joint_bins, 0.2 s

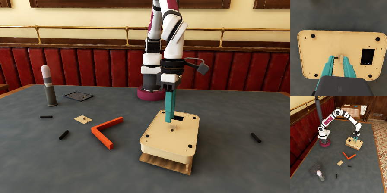R joints -8 41 87 -15 60 102, 457 65 105, 1 2 -100, -93 36 0, 20. Camera 898 13 334, -93 -5 -35, -6 100 1

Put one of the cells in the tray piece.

147 127 126 133 128 134 65
